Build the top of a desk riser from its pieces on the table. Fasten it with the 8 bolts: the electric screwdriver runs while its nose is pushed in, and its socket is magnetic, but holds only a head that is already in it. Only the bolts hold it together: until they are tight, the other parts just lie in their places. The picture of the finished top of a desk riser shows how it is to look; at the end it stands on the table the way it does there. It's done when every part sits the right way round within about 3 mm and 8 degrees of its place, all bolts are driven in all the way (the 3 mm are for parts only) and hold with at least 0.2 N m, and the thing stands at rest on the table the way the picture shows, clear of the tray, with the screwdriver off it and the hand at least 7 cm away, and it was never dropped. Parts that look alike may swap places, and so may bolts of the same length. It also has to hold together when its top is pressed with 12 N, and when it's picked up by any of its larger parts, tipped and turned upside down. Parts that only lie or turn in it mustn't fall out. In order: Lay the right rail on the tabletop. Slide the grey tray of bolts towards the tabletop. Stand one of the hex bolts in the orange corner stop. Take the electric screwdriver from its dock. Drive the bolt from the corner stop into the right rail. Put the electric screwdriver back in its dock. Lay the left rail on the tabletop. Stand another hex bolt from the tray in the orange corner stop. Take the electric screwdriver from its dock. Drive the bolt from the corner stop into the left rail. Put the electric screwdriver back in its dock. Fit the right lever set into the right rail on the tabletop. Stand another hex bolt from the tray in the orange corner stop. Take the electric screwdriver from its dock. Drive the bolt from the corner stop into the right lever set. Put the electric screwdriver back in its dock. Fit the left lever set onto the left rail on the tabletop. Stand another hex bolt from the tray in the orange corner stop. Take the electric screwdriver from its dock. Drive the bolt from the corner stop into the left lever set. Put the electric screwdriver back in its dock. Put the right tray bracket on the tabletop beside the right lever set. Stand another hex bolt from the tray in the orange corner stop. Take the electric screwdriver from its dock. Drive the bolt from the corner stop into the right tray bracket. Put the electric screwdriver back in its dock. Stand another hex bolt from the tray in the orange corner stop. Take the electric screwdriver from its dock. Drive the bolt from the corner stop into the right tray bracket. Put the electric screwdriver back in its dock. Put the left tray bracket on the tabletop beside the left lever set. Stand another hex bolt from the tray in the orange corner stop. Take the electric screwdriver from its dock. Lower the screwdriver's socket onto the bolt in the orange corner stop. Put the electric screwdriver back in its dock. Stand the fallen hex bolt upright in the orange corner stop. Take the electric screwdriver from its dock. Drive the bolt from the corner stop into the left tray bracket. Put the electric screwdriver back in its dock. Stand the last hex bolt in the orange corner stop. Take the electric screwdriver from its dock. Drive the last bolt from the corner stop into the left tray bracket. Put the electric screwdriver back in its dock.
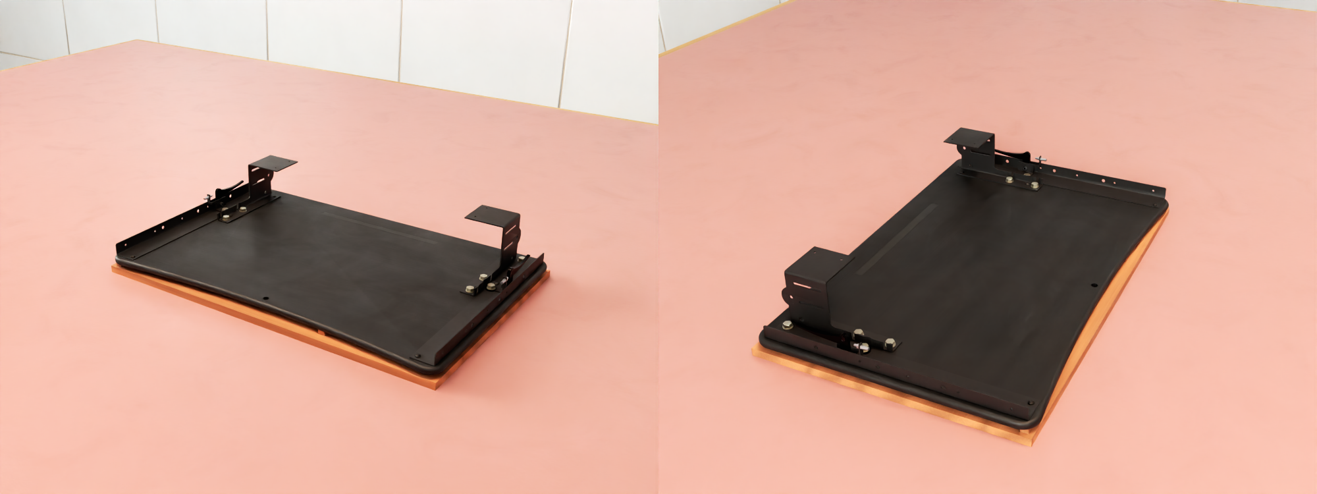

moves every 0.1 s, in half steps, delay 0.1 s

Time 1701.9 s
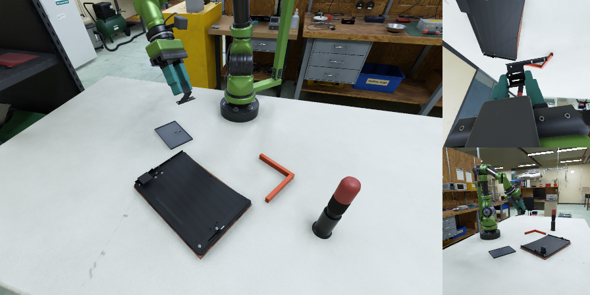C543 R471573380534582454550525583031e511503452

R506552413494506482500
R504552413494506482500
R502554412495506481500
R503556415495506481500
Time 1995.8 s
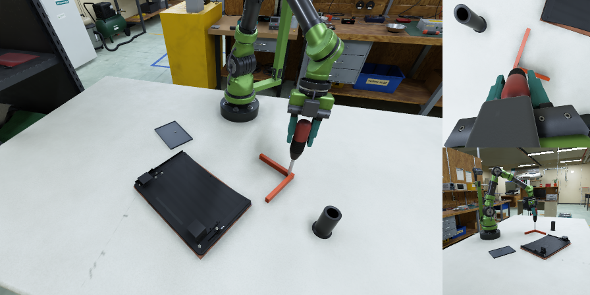C543 R548596355492597477404499529041e526506433

R503502499501472498500
R502502501501470498500
R502502501500470500500
R502502501501470498500
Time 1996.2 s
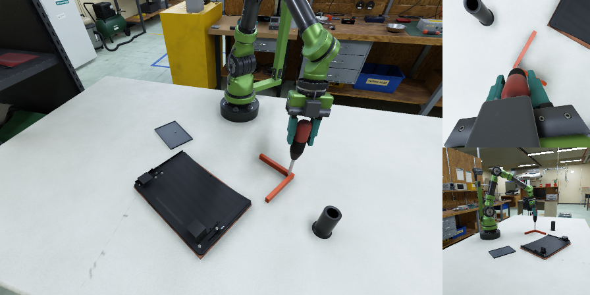C543 R548596355496597476401498510041e525506434

R502502501501468498500
R502502501500468500500
R503502499500470500500
R502502501501470498500
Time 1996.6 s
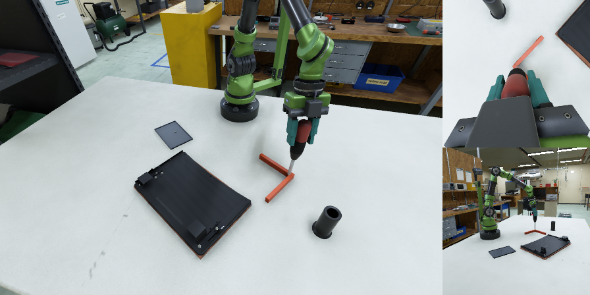C543 R548596355501597476401498487041e524505434

R502502501501468498500
R502502501501468498500
R502502501500476500500
R503500499500488500500
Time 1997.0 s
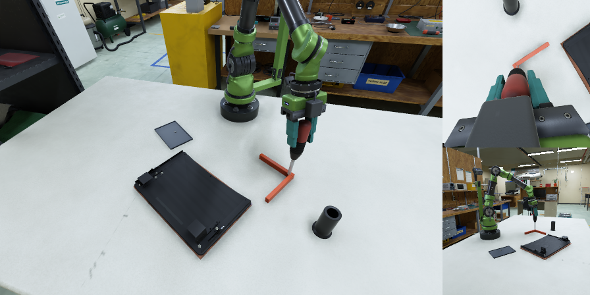C543 R548597355507597477407498464041e523505434

hold
hold
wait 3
R500494500
R500488500
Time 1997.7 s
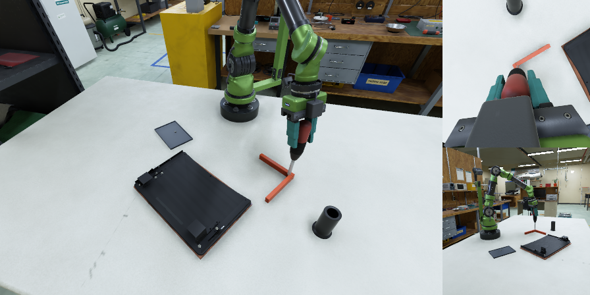C543 R548597355507597477408498462041e523505434

R500478500
R500470500
R500466500
R500468500
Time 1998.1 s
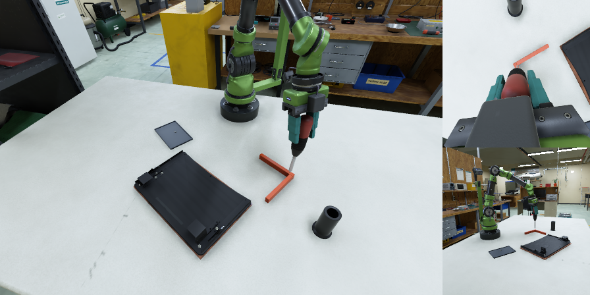C543 R549592355508597477408499462041e522505436

R500474500
R500480500
hold
hold
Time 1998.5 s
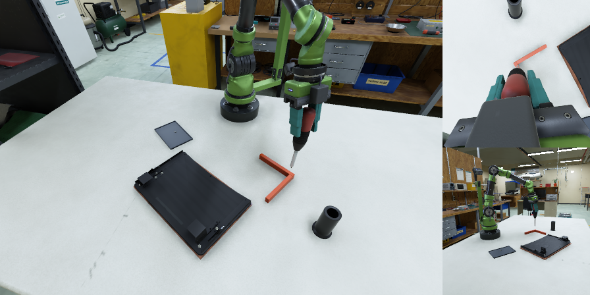C543 R549587355508597477408499462041e521504437

hold
hold
hold
hold
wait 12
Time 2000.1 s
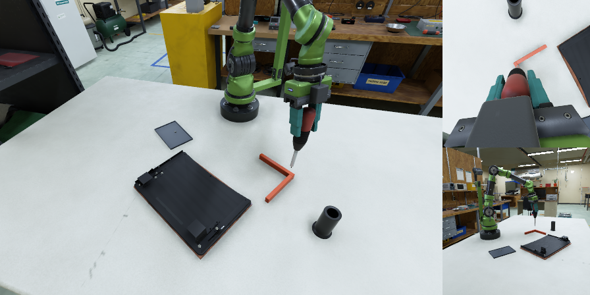C543 R548587355508597477408499462041e521504438

hold
hold
hold
hold
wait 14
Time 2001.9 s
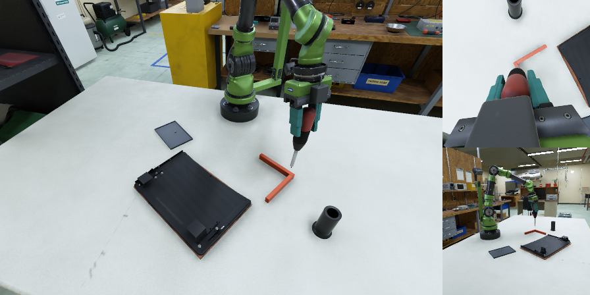C543 R548587355508597477408499462041e521504438

hold
hold
hold
hold
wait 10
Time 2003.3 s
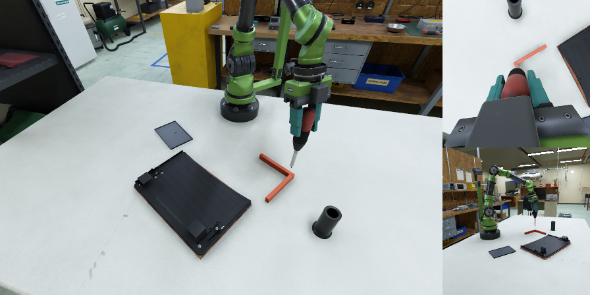C543 R548587355508597477408499462041e521504438

hold
hold
hold
hold
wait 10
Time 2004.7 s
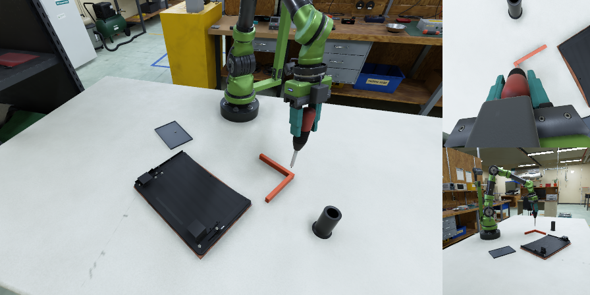C543 R548587355508597477408499462041e521504438

hold
hold
hold
hold
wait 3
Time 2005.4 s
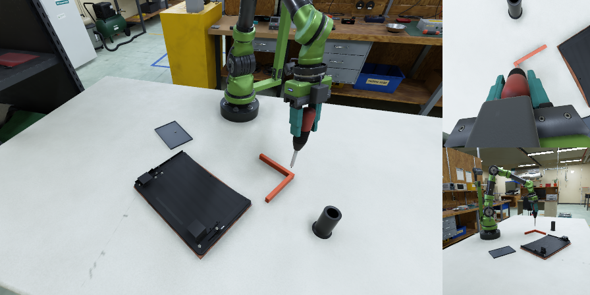C543 R548587355508597477408499462041e521504438

hold
hold
hold
hold
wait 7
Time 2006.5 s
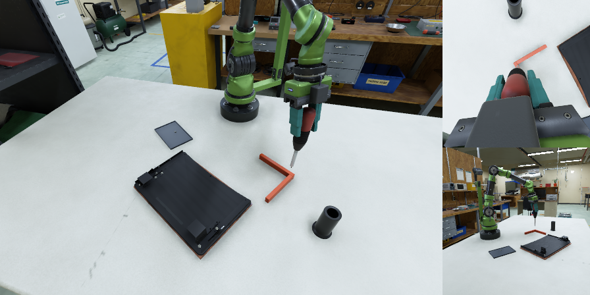C543 R548587355508597477408499462041e521504438

hold
hold
hold
hold
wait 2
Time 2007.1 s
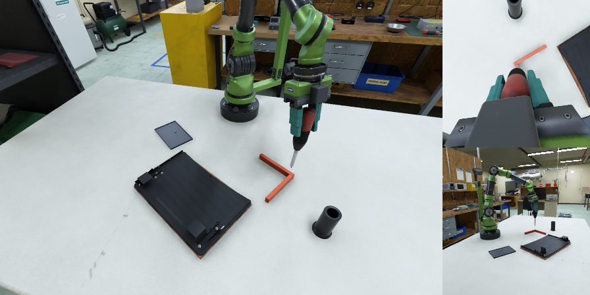C543 R548587355508597477408499462041e521504438

hold
hold
hold
hold
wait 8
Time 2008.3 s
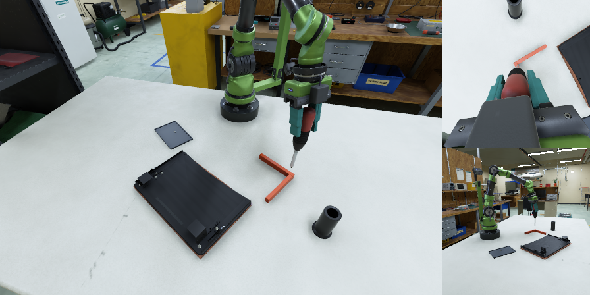C543 R548587355508597477408499462041e521504438

hold
hold
hold
hold
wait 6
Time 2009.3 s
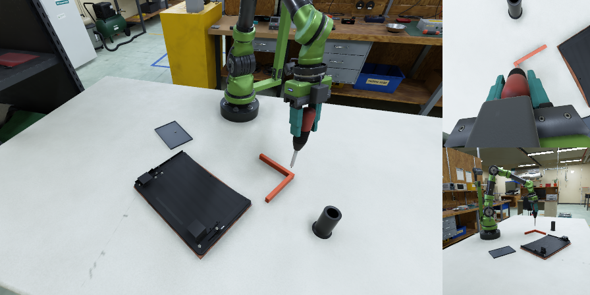C543 R548587355508597477408499462041e521504438

hold
hold
hold
hold
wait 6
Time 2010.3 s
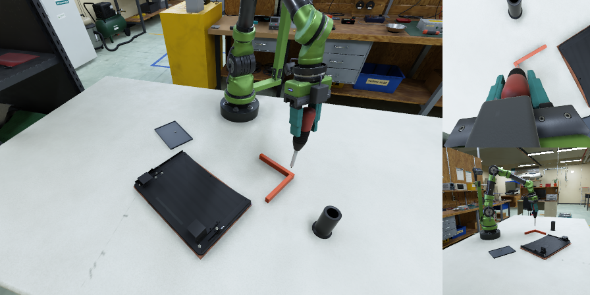C543 R548587355508597477408499462041e521504438

R491492495500502500500
R476480485500508500500
R456476473500514500500
R432480461499522497500
R420484451499528497500
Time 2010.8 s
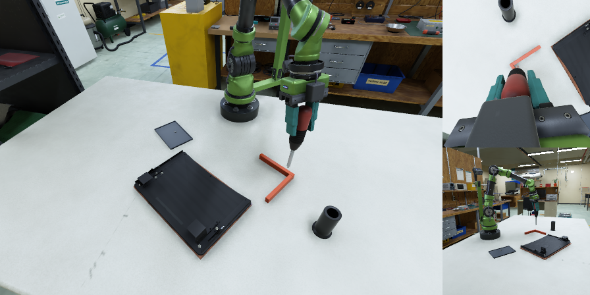C543 R543584352507597477406499467041e521505437

R416488446500528500500
R415494444500528500500
R415500444498530499500
R417502445498530499500
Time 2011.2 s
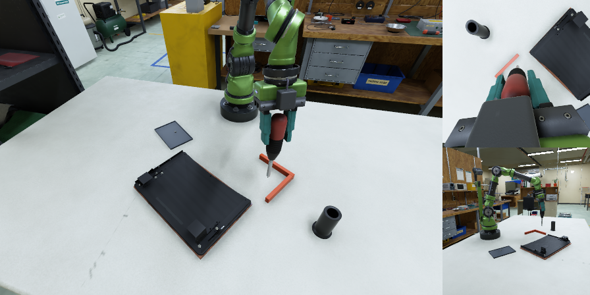C543 R525582340503597476401500488041e520506429

R414504445500530500500
R414510445500530500500
R417514447498528499500
R424514452497526501500
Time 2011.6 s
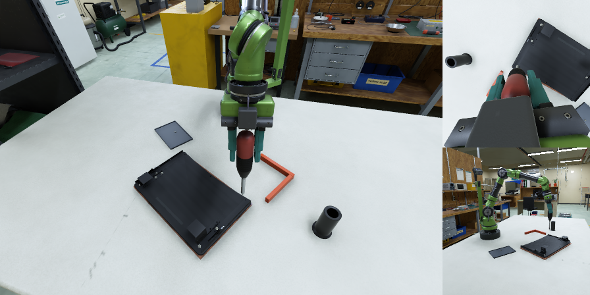C543 R506584328498597477401501511041e518511417

R433512457499524502500
R450514467500518500500
R472518481498510499500
R489514491
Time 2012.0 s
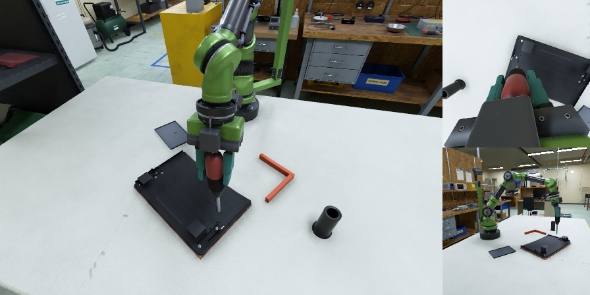C543 R491587318494597477404501528041e515518406

R495504497500502500500
R500498500
hold
hold
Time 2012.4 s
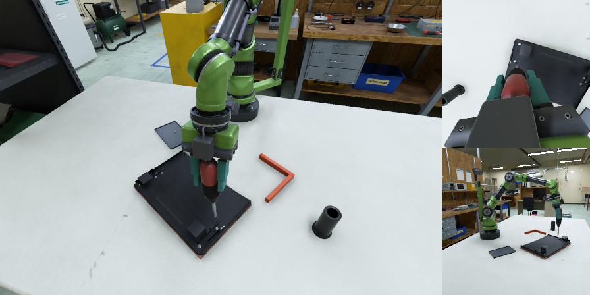C543 R490589317494597477405501530041e515519404

hold
hold
hold
hold
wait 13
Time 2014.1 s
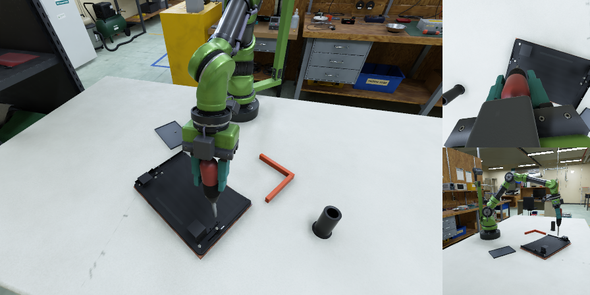C543 R490589317494597477405501530041e515519404

hold
hold
hold
hold
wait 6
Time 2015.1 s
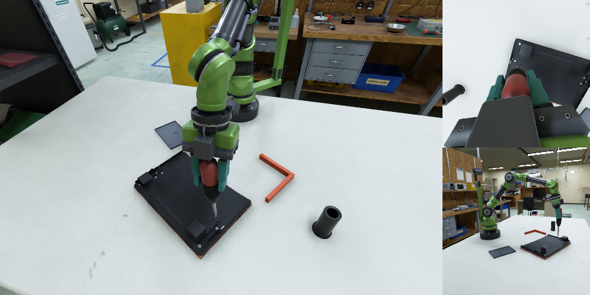C543 R490589317494597477405501530041e515519404

hold
hold
hold
hold
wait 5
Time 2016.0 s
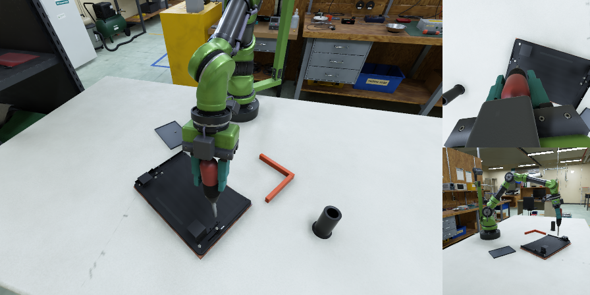C543 R490589317494597477405501530041e515519404

hold
hold
hold
hold
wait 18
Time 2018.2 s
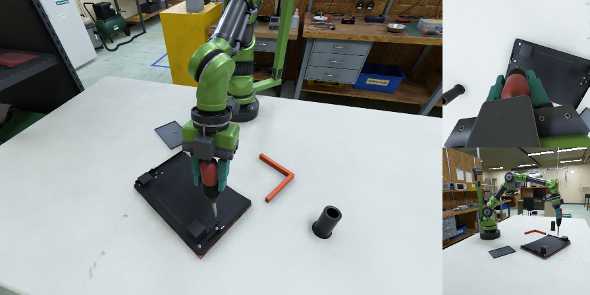C543 R490589317494597477405501530041e515519404

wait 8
R500504500
R503518499
R503524499
R503522499500498500500
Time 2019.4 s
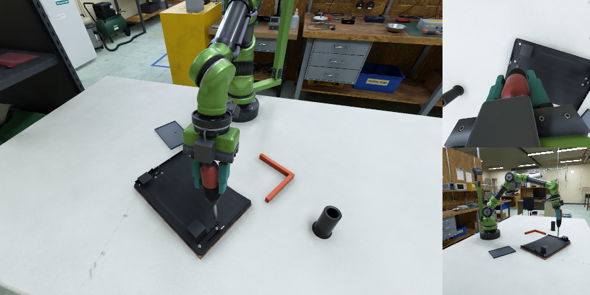C543 R490592317494597477405501530041e515519404

R503514499
hold
R502500501
hold
